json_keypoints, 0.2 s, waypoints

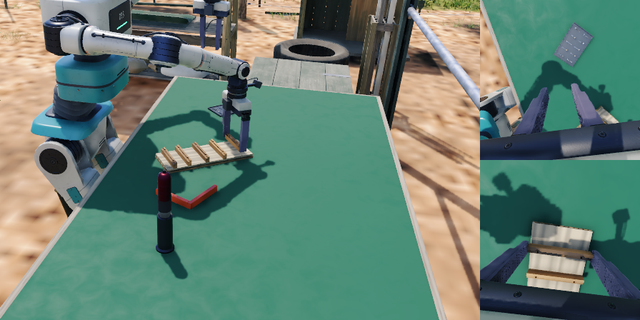R 548 -39 806, 0 0 -100, 57 -82 0, 119. L 401 260 1047, 0 0 -100, 100 -9 0, 44. Base. Camera 729 -1654 1598, -9 88 -47, 99 13 6
{"right": {"points": [547.1, -39.3, 926.2, 508.1, 18.2, 806.2, 586.9, -96.2, 806.2]}, "left": {"points": [400.7, 259.2, 1166.9, 432.7, 256.8, 1046.9, 368.5, 262.5, 1047.0]}, "base": [0.0, 0.0, 0.000]}

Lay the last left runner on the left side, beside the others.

{"right": {"points": [547.6, -39.5, 918.9, 510.9, 14.2, 799.1, 585.6, -91.1, 798.6]}, "left": {"points": [399.7, 259.8, 1166.8, 432.7, 256.5, 1047.1, 368.6, 262.9, 1046.5]}, "base": [0.1, 0.0, -0.001]}
